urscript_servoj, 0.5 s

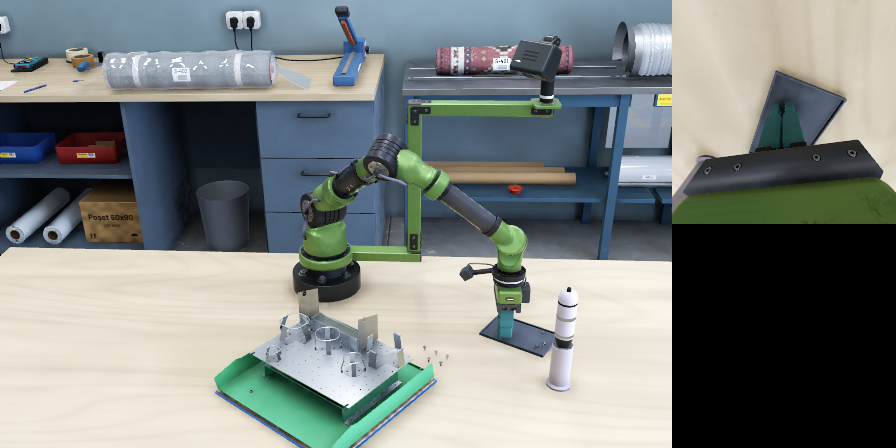R joints -37 48 39 94 -52 60 -16, 200 419 16, 0 0 -100, -100 0 0, 6. Camera 1553 246 907, -90 -13 -42, -12 99 -4
servoj([-0.6489, 0.8325, 0.6784, 1.6380, -0.9148, 1.0538, -0.2848])
rq_move(238)

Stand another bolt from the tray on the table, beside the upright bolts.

servoj([-0.6492, 0.8053, 0.6744, 1.6388, -0.8911, 1.0714, -0.2358])
rq_move(255)
